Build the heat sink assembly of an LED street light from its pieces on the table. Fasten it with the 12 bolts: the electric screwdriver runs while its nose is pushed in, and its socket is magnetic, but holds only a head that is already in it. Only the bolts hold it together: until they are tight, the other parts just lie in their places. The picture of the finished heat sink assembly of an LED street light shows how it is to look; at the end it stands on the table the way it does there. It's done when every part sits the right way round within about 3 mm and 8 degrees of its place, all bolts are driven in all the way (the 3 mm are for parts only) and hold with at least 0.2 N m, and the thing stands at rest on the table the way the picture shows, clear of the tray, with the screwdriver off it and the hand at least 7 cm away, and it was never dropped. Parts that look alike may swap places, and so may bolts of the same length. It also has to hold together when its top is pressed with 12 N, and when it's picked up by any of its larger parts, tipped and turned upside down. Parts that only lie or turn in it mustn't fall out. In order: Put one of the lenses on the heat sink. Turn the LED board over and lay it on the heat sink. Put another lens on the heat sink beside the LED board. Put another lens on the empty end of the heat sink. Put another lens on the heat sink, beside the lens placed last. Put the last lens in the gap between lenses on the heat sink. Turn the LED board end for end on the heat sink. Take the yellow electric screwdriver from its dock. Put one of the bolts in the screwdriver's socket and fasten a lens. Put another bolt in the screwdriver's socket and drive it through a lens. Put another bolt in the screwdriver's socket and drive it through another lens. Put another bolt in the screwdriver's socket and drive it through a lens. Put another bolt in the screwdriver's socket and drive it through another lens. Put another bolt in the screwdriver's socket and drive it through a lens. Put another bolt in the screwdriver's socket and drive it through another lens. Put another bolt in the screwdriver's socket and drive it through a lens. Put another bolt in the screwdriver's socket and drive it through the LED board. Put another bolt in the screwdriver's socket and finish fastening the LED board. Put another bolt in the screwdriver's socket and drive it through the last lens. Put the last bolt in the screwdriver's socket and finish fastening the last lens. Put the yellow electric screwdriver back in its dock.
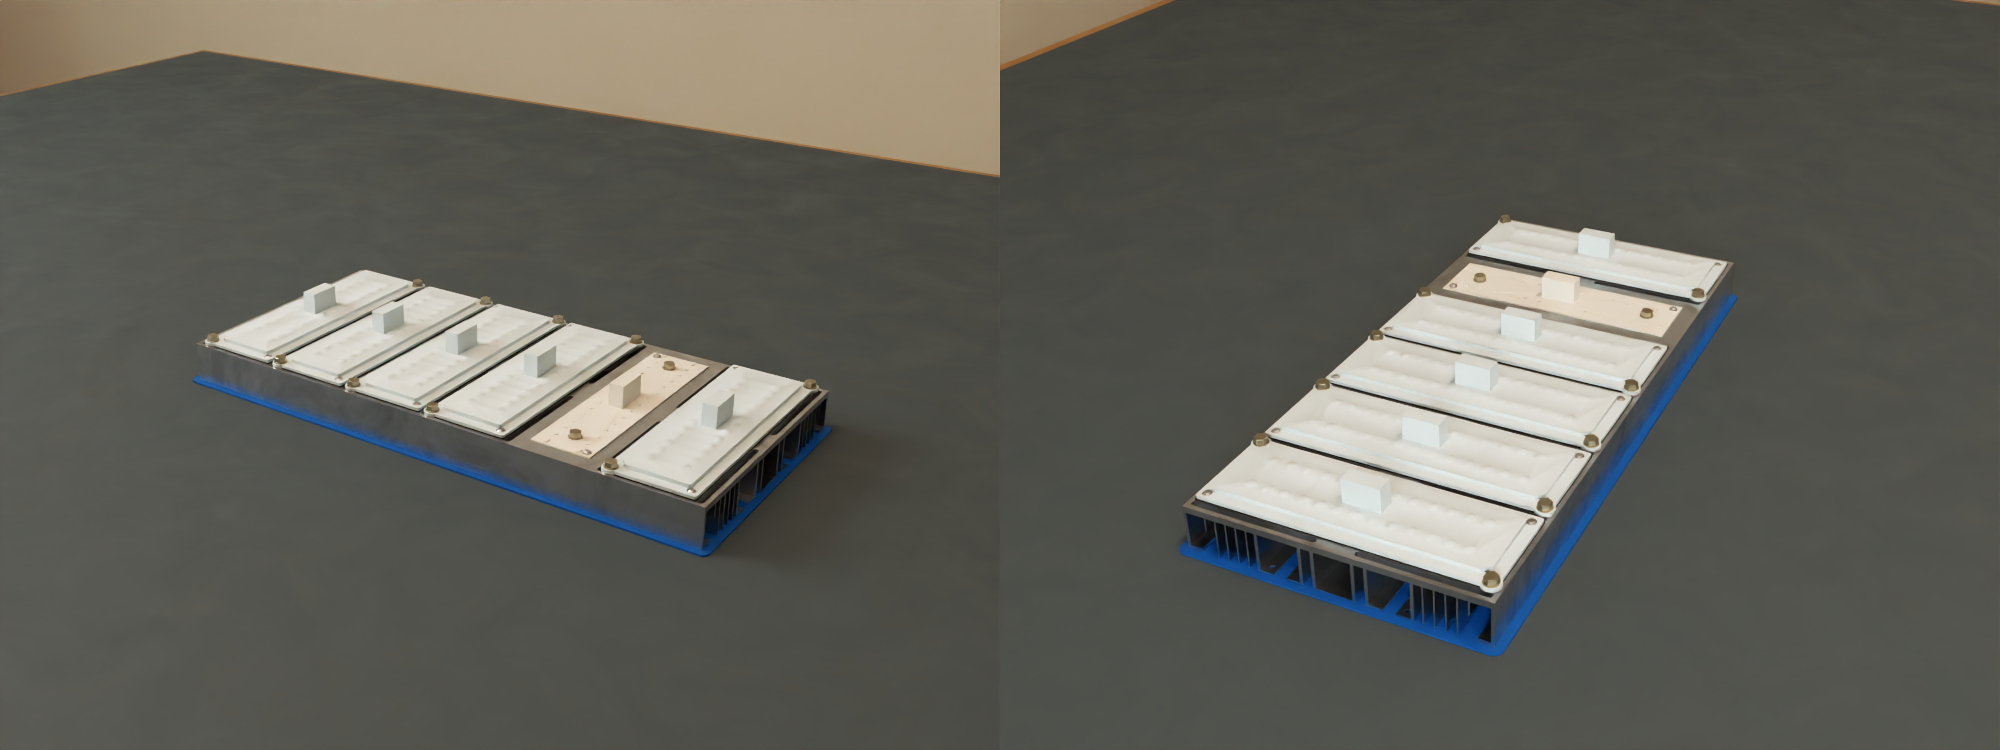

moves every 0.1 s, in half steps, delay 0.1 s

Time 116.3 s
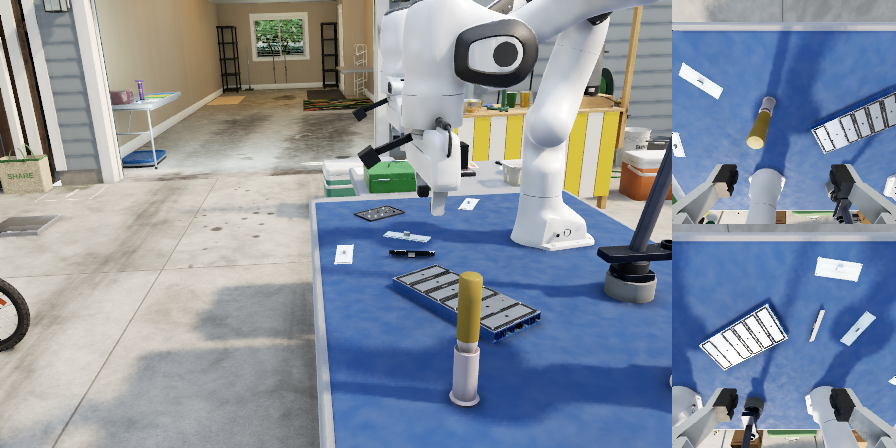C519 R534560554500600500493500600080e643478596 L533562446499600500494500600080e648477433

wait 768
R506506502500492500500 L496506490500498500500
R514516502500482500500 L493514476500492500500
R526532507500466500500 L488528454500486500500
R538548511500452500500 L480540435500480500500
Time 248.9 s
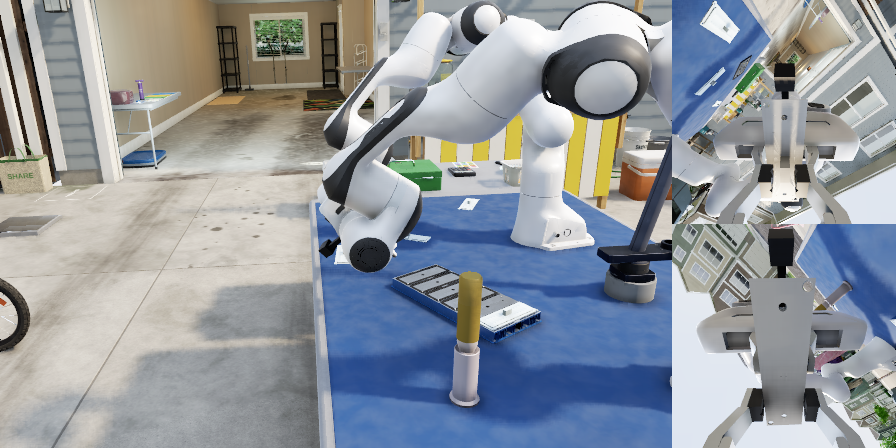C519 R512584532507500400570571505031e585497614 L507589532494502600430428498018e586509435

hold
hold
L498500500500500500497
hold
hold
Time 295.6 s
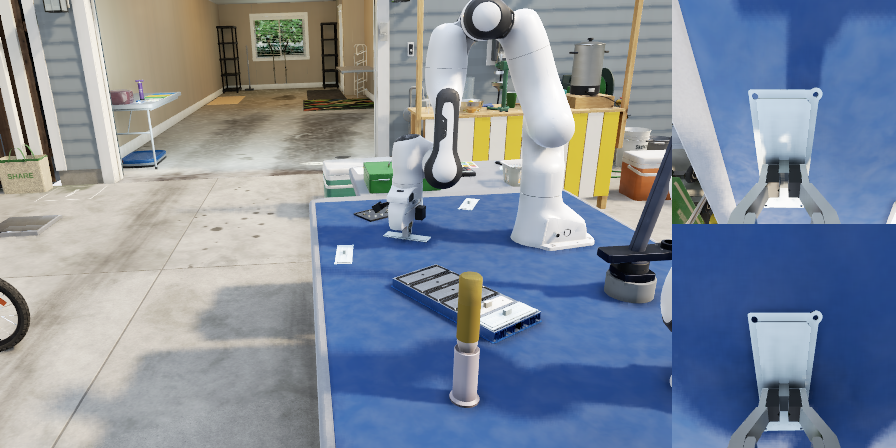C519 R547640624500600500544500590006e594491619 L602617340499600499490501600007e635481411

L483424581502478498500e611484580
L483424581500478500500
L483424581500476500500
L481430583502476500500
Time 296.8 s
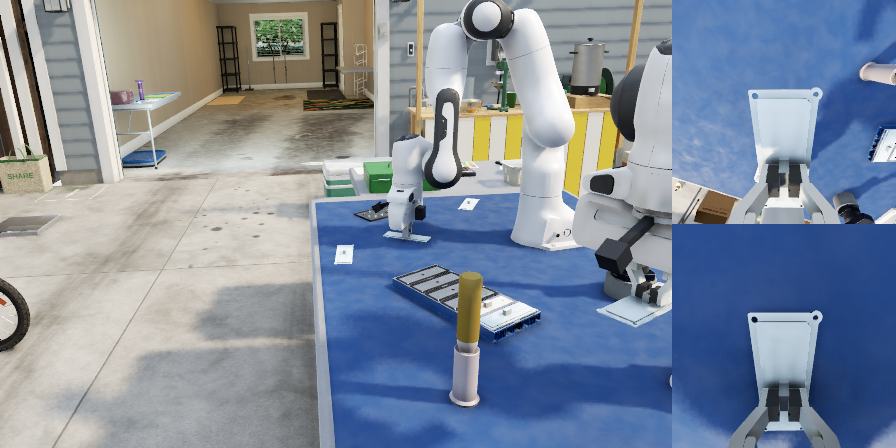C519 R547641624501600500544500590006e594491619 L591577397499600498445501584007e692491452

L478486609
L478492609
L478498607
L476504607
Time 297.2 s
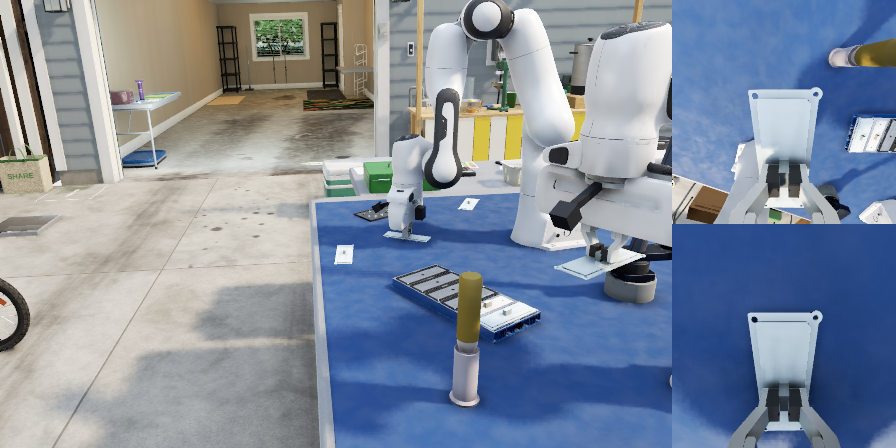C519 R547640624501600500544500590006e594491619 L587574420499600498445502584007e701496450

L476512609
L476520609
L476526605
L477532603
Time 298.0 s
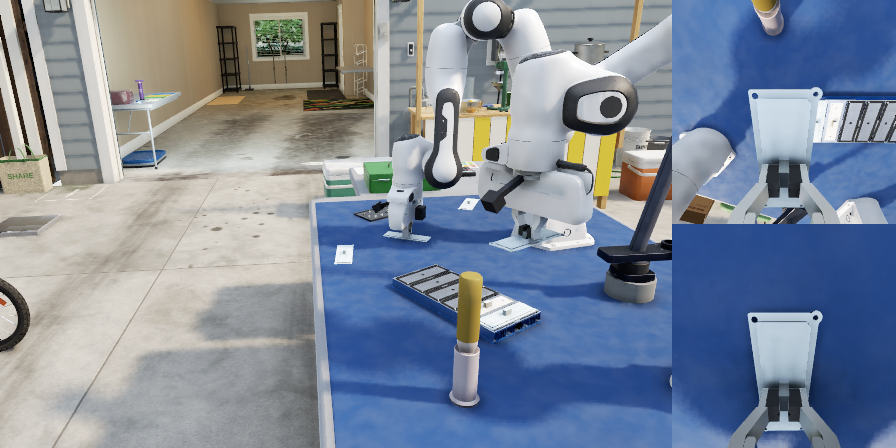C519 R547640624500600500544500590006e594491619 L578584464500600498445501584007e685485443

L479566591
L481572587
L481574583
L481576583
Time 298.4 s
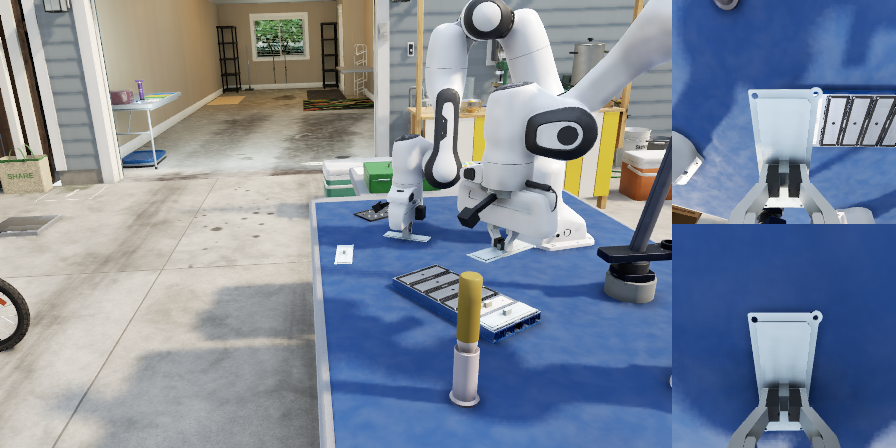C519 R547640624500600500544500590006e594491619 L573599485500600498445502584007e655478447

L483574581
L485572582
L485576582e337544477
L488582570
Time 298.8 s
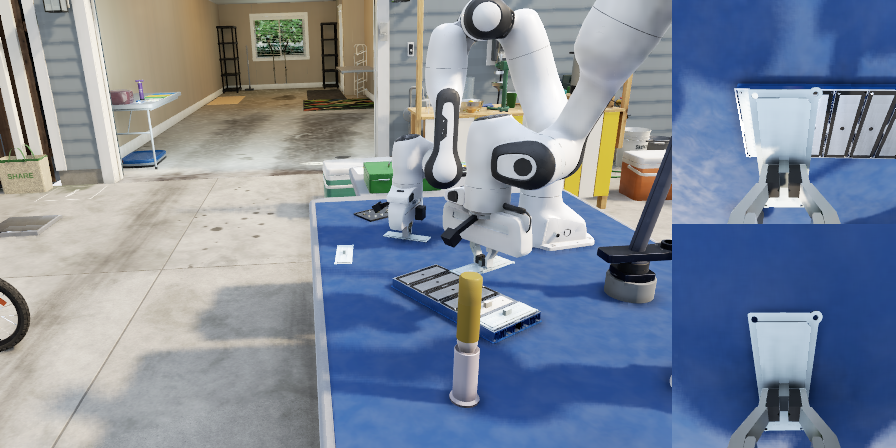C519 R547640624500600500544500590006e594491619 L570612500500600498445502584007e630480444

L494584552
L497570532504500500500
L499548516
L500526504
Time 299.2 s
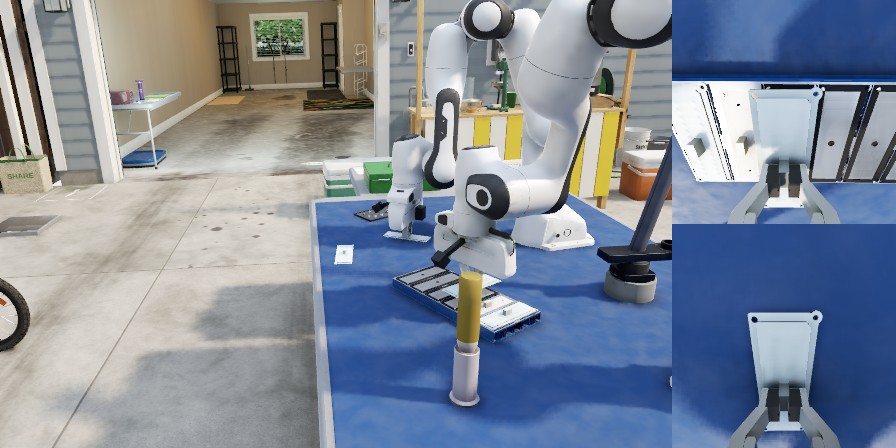C519 R547640624500600500544500590006e594491619 L568629511500600498445501583007e607491447

L502510502
hold
hold
hold
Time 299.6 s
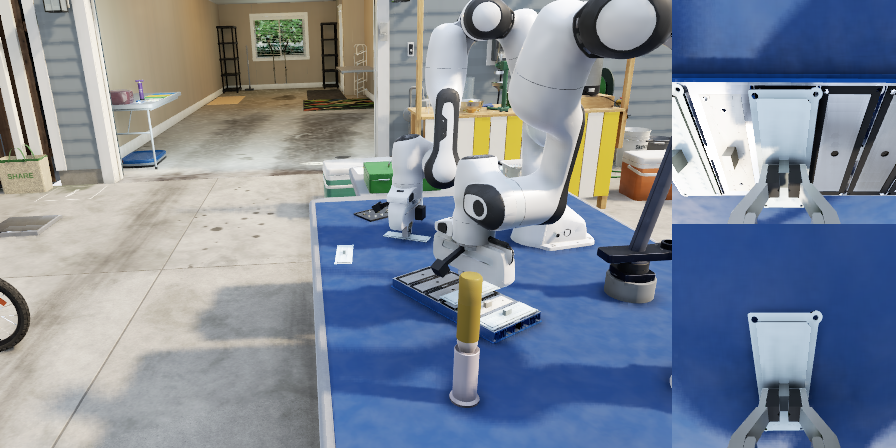C519 R547640624501600500544500590006e594491619 L568632512500600500445500584007e604493448

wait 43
L500502500
L500506500
L498512500500502500500
L498512500
L500508500
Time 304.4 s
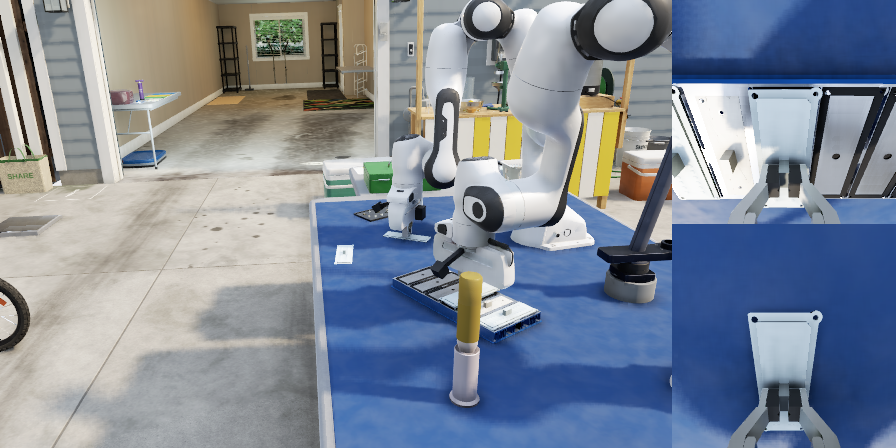C519 R547640624501600500544500590006e594491619 L568634511500600500446500584007e602495448

L500506500
L500506500
hold
hold
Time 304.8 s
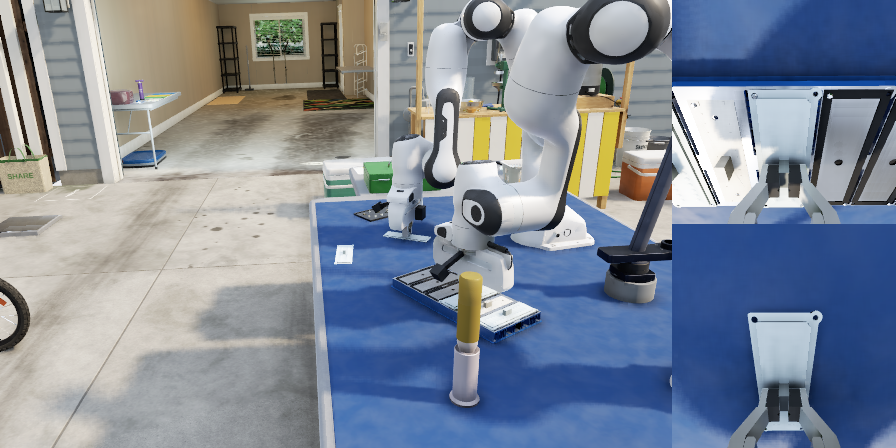C519 R547640624501600500544500590006e594491619 L568635512500600499446500584007e602495449

hold
hold
Le507498516
hold
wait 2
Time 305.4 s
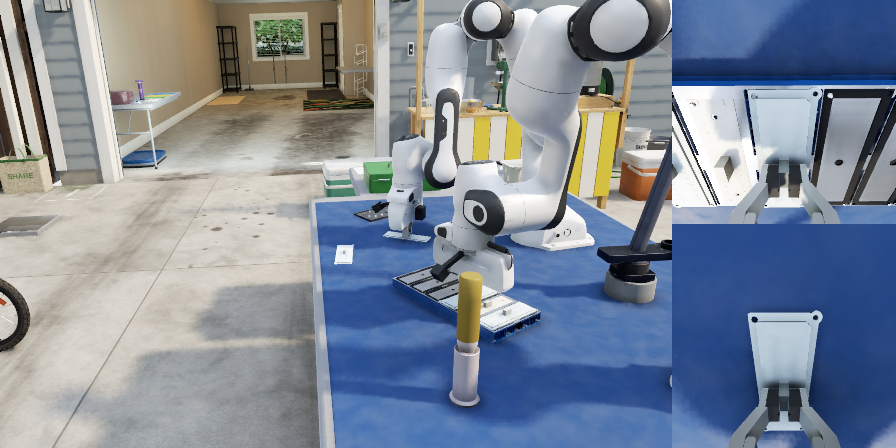C519 R547640624501600500544500590006e594491619 L568635512500600500446500584007e603495451

hold
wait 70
R500498500 L500502500500500500515
R500484500
R500466500
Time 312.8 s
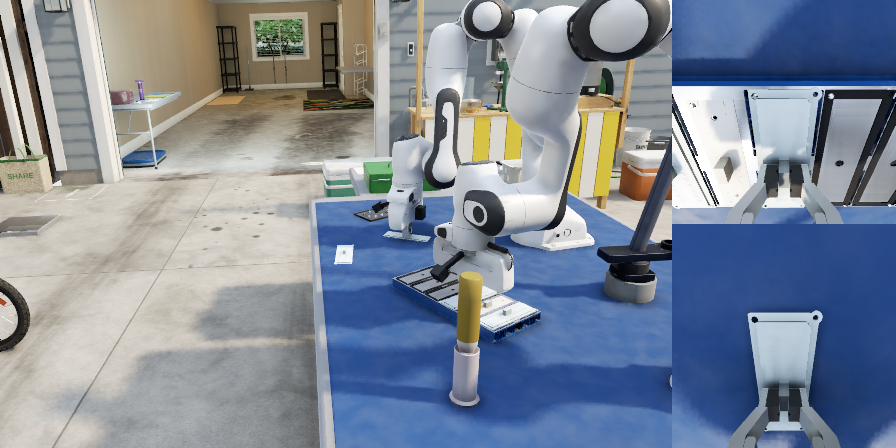C519 R547640624501600500544500590006e594490619 L568635511500600500445500584017e603495451

R498442502 L500500500
R498428494
R487434460
R479452421500500500500 L500496500
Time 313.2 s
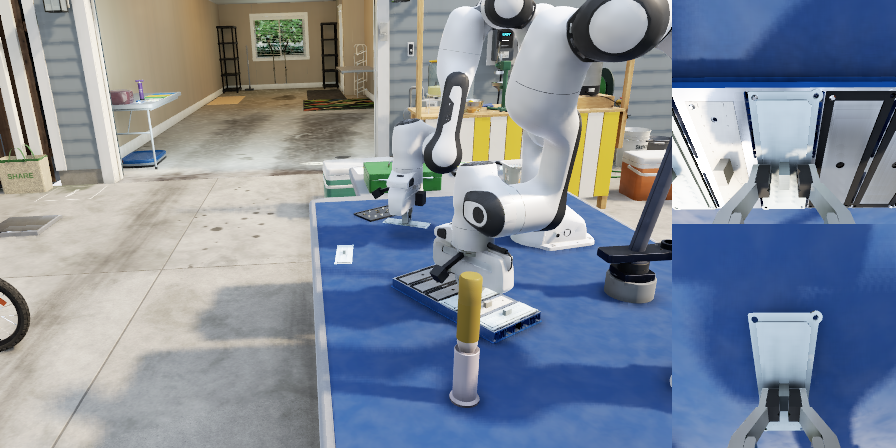C519 R547628623500600500544500590006e606484617 L568635511500600500446500584022e603495451

R473476399 L500482500
R471490395 L500464500500498500500
R474500391 L500444502500490500500
R478500387498496500500 L500426504500480500500
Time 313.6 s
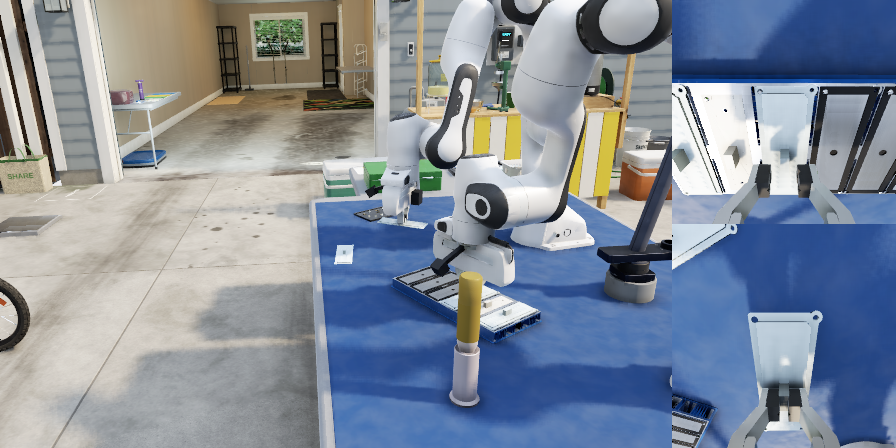C519 R541623602500600501545499589006e610482611 L568630511500600500444500583022e606492449

R488500388498484500500 L500408500500464500500
R498498392500470500500 L500398490500450500534
R510498394500448500500 L495404466500442498500
R517498397498434500500e490506486 L488416440500438498500
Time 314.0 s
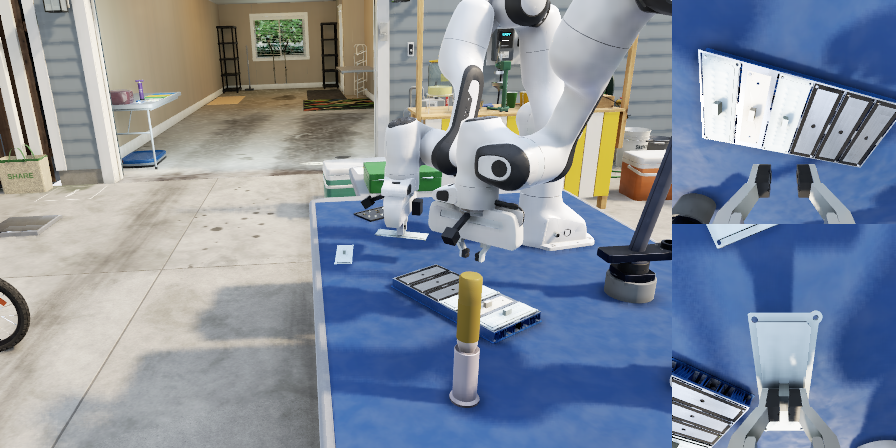C519 R538623579500600501530499595006e607484605 L568610510499600500423499563029e623483446

R526500395498428500500 L481436415500440498500
R527502397498430500500 L475450403500446500500
R531506397498432500500 L473464395498442498500
R531510407498436500500 L472470393498440500500
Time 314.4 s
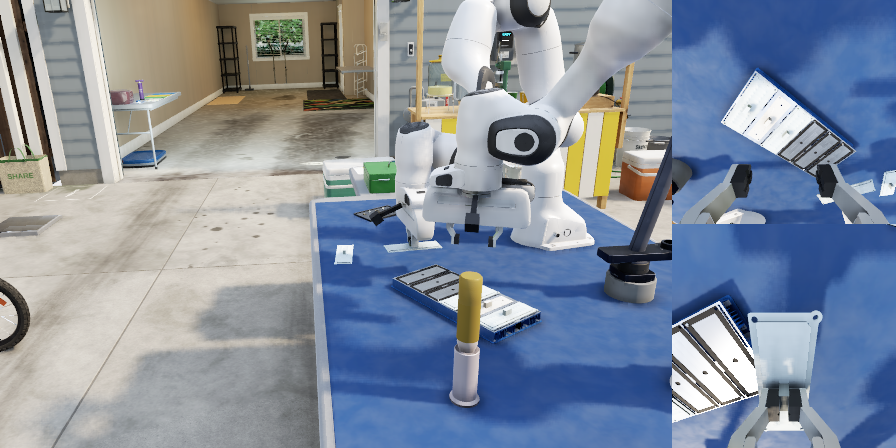C519 R544623556501600501478499598006e604485601 L563597492500600501403499525056e645478445

R522524433498448500500 L474472391500452500500
R511538460498464500500 L478472391500470500500
R503540484498482500500 L476472391498486500500
R500530496500494500500 L474476389
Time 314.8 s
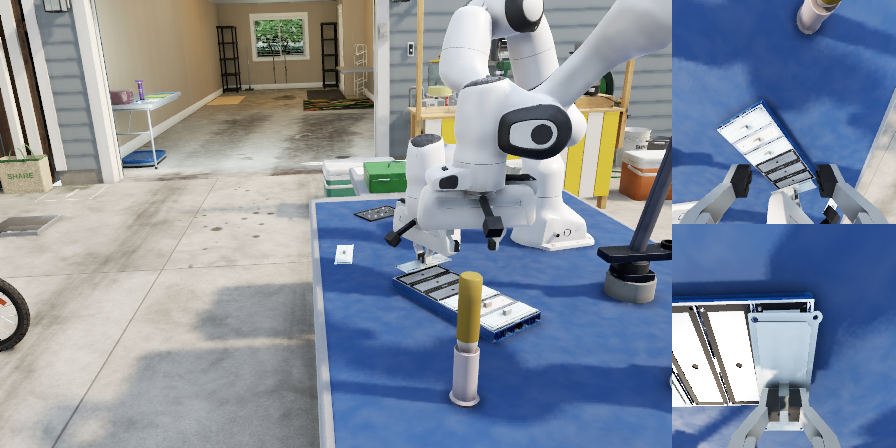C519 R548630543501600500445500584006e596490596 L557591466500600501400500494056e655477443

R500516500 L472476389
R500506502 L472474393
L475470399
L479472409
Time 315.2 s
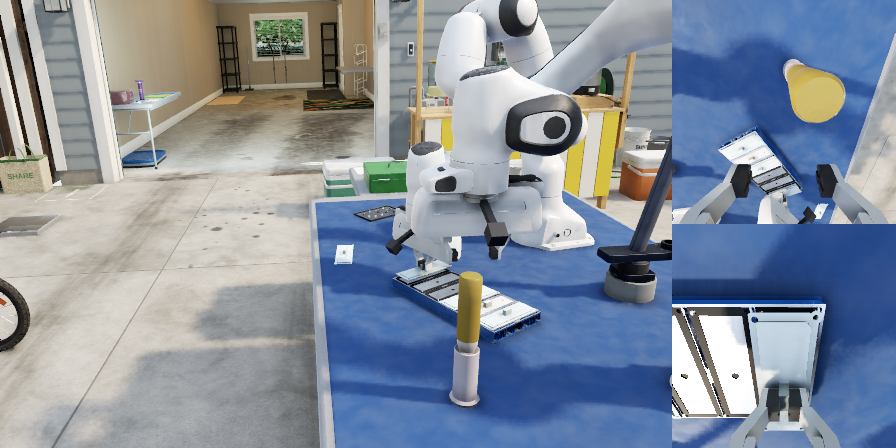C519 R547632543501600501445500583006e595492596 L552586447500600501400500494056e656477441

L484478431
L489488456
L495494478
hold
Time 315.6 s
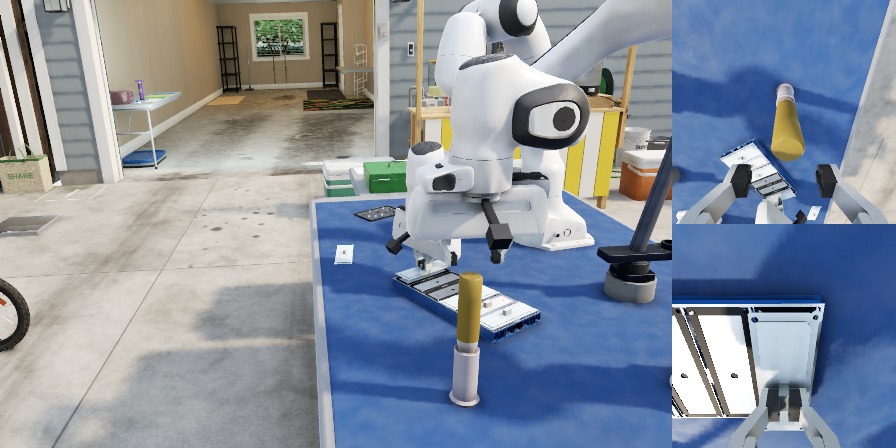C519 R547632543501600500445500584006e595492596 L549582434500600500400500494056e655477440

hold
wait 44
R500502500
R498508500498500500500
R498512500
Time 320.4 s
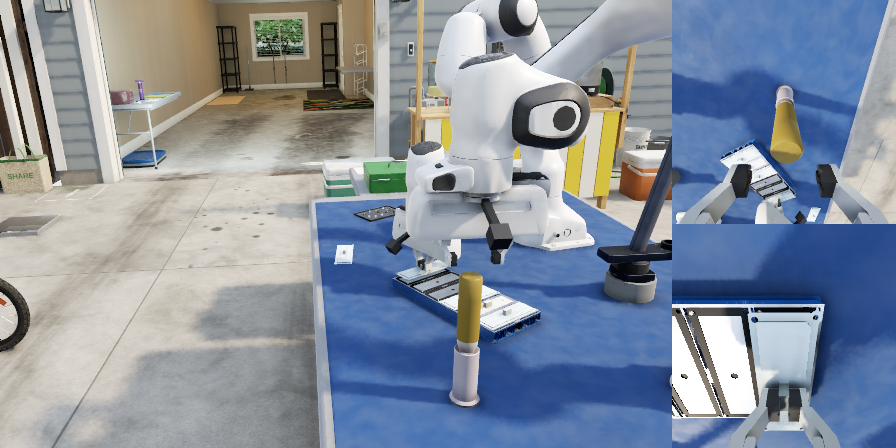C519 R547632543500600500445500584006e595492596 L548582433500600500400500494056e655477440

R498512502
R500510500
R500508500
R500506500
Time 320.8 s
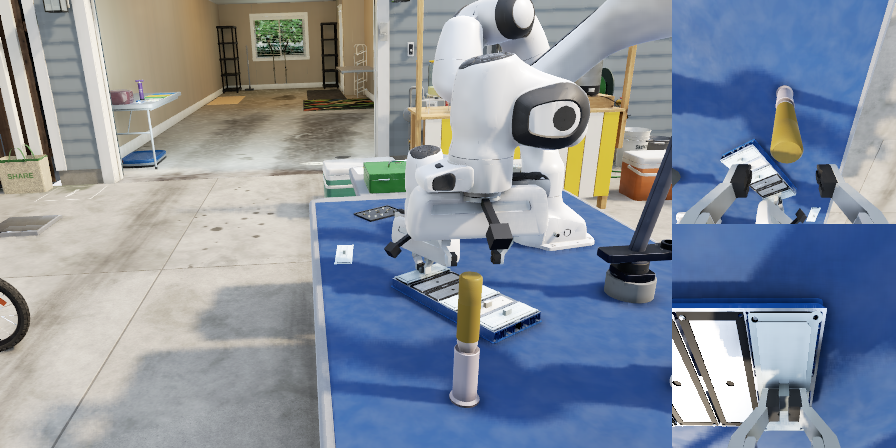C519 R547634543501600500445501584006e593493595 L548582433500600500400500494056e655477440

hold
hold
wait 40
R500502500500500500515
hold
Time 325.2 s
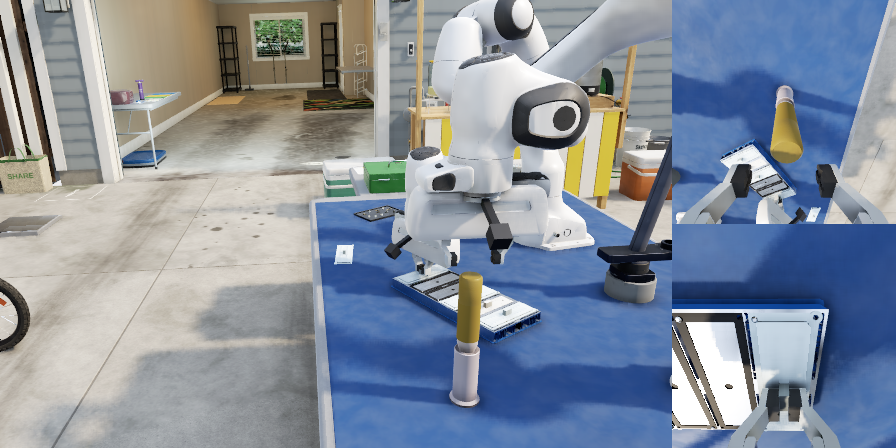C519 R547635543501600500445501584006e592493595 L548582433500600500400500494056e655477440

hold
hold
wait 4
R500496500
R500482502
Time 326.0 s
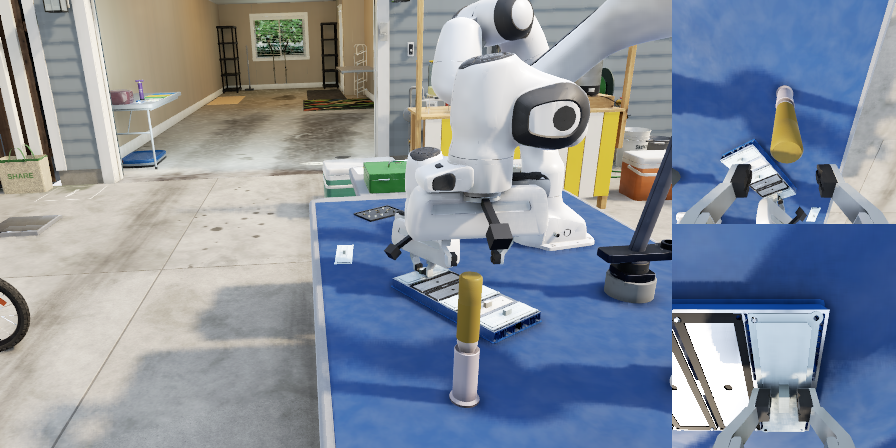C519 R547635543501600500445501584021e592493595 L548582433500600500400500494056e655477440

R500468502500498500500
R496454504500490500500
R488452512500480500500
R461466539500470500500
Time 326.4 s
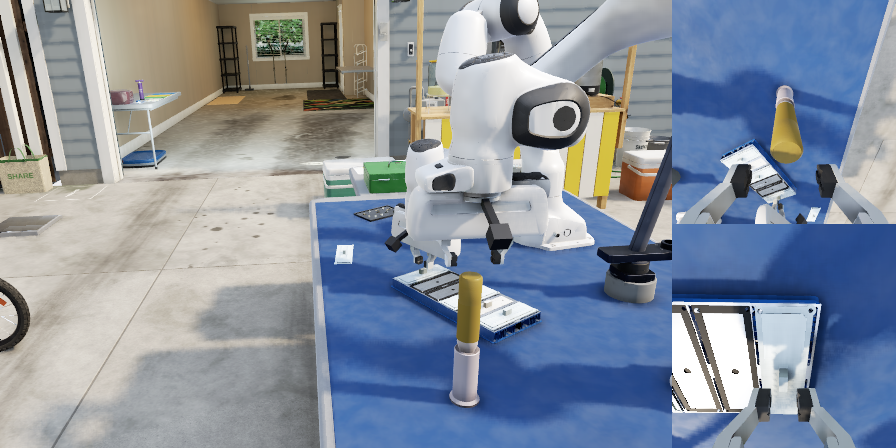C519 R547629544500600500442501582021e597490597 L548582433500600500400500494056e655477440

R436486564500464500500
R421496575500464500500
R421496575500466500500
R423498578500466500500
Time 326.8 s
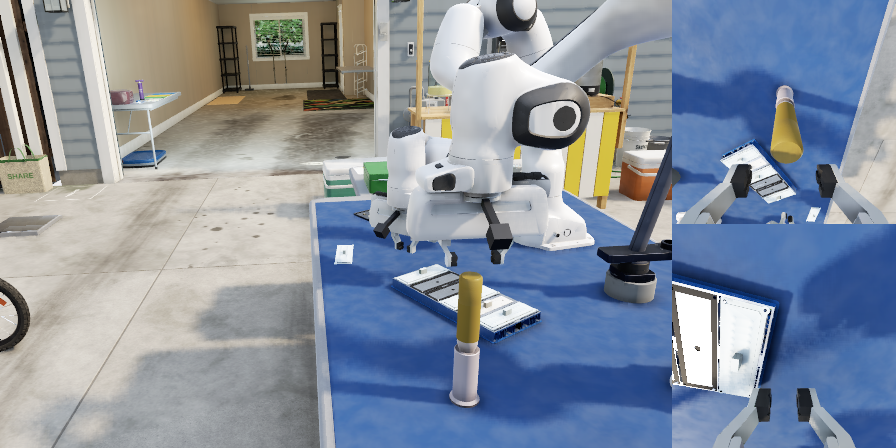C519 R535624555500600499424500565021e597489604 L548582433500600500400500494056e655477440

R425500578500464500500
R425500580500462500500
R425498582500462500500
R425502582500462502500
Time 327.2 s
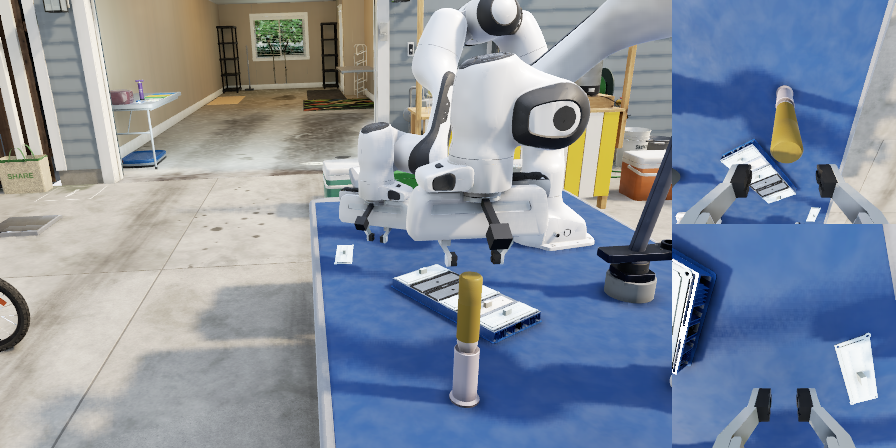C519 R519624572501600499409501541021e592492613 L548582433500600500400500494056e655477440

R429508576500464502500
R436520568502464502500
R446530556502468502500
R467536535500480500500
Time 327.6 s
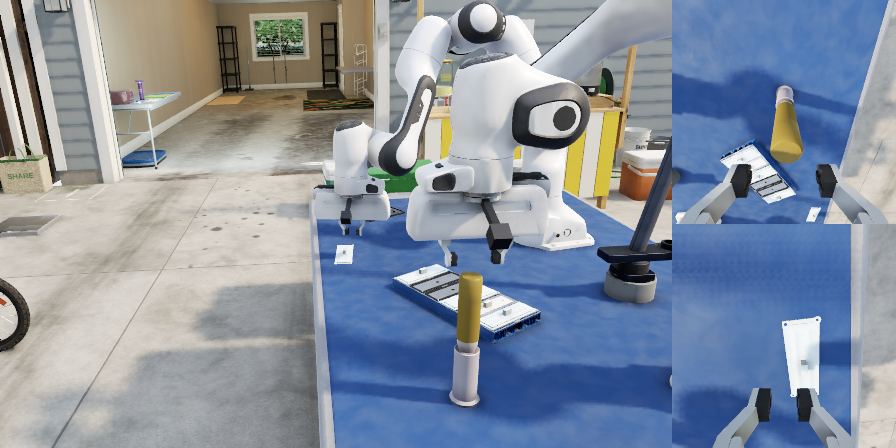C519 R504626588501600499401501514021e585498621 L548582433500600500400500494056e655477440

R485530516
R498516502
R500506498
hold
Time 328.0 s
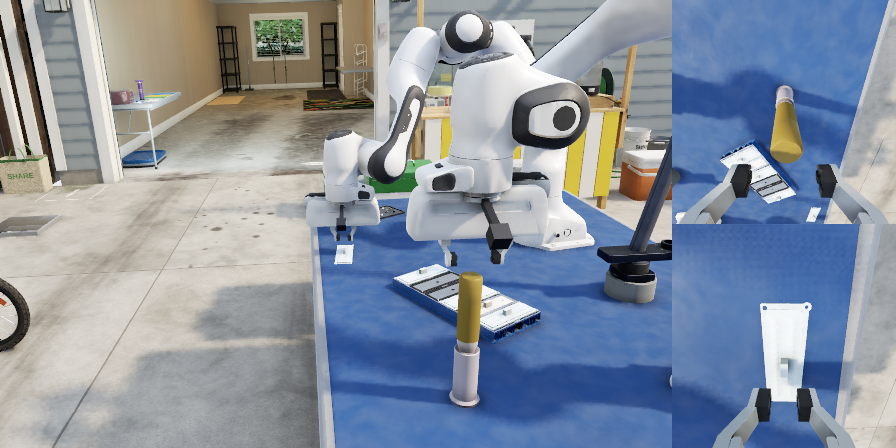C519 R500632593501600499400501504021e581503624 L548582433500600500400500494056e655477440

hold
hold
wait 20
R500508500
R502520500
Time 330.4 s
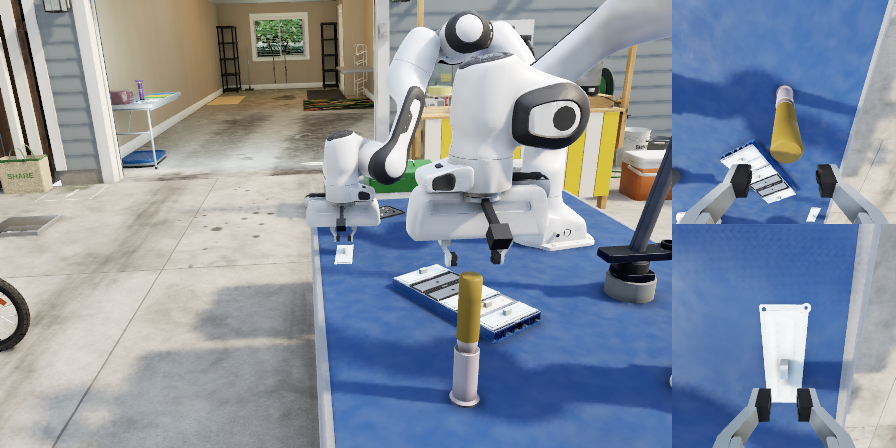C519 R500632593501600499400501505021e581503624 L548582433500600500400500494056e655477440

R502532500
R500534500
R500530500
R500520500
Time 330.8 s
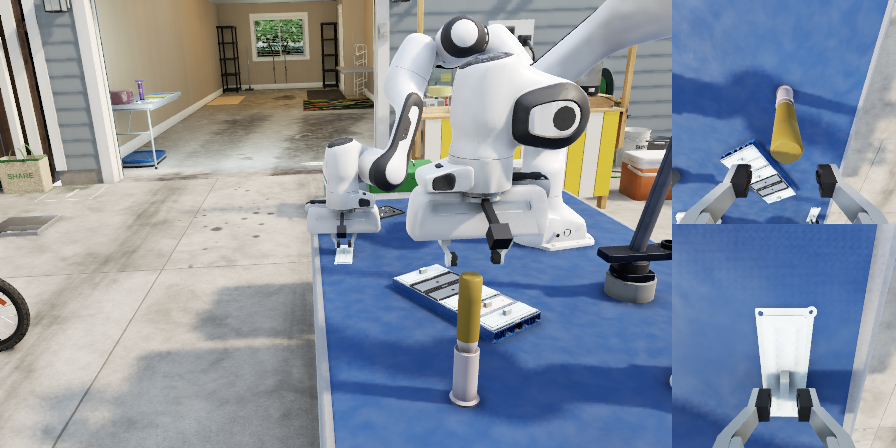C519 R500637593501600499400501505021e578506624 L548582433500600500400500494056e655477440

R500512498
R500504498
hold
hold
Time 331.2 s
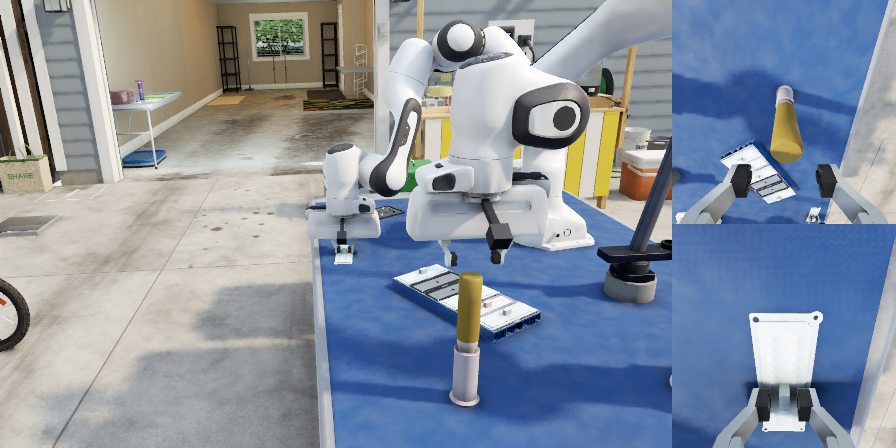C519 R500640593501600499400501505021e576508624 L548582433500600500400500494056e655477440

R500500500500500500485
hold
hold
hold
hold
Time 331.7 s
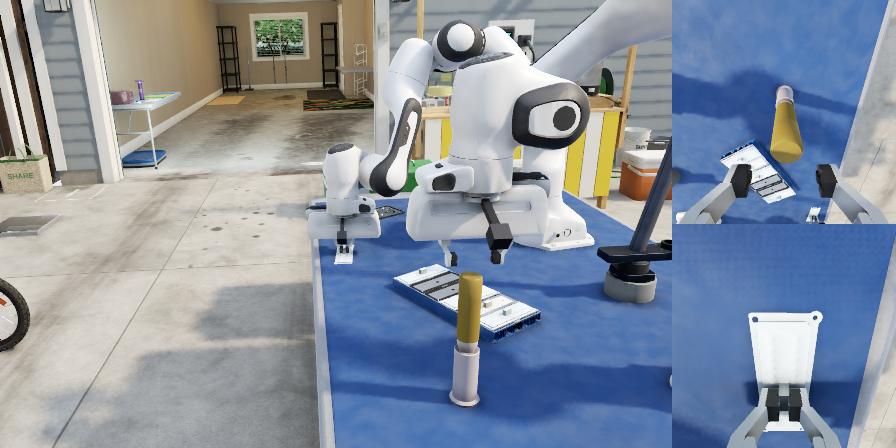C519 R500640593501600499400501505007e576508624 L548582433500600500400500494056e655477440

hold
R500500500500500500497
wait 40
R500496500
R500482500
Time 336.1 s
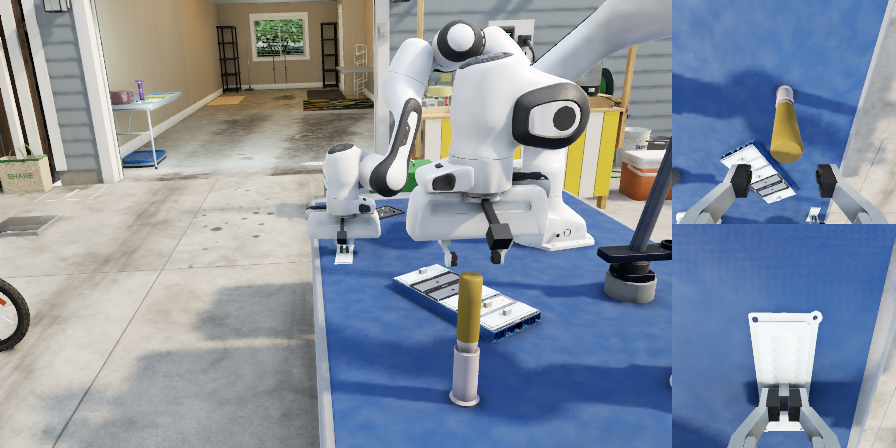C519 R500640593501600499400501505006e576508624 L548582433500600500400500494056e655477440

R498464502500504500500
R498442502500516500500
R502430494500530500500
R513434468500548500500
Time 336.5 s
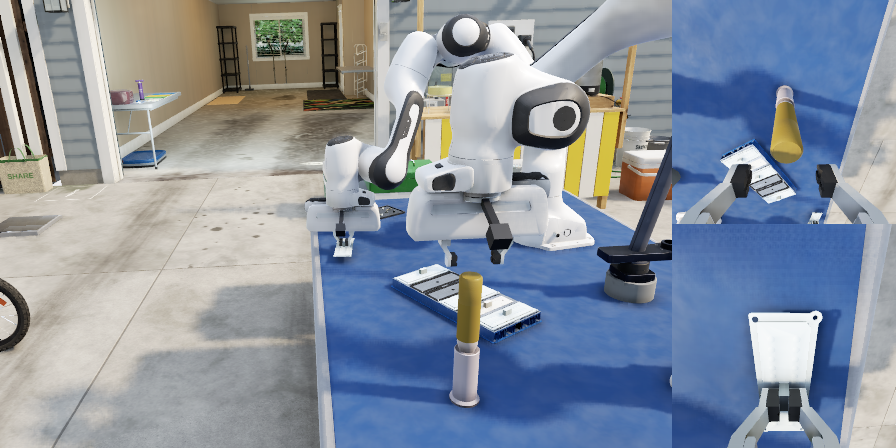C519 R500631593500600499401500513006e582501623 L548582433500600500400500494056e655477439

R528452437500560500500
R541474415500556500500
R547488408500548500500
R551500404500548498500
